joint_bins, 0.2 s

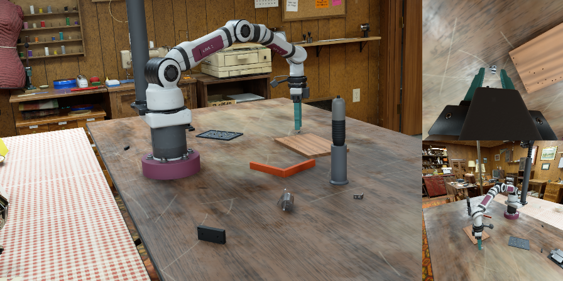R joints -20 67 51 -20 73 35, 515 188 32, 0 0 -100, -58 -82 0, 36. Camera -315 -1402 450, 29 92 -25, 95 -32 -7

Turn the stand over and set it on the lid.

128 131 128 129 124 129 115
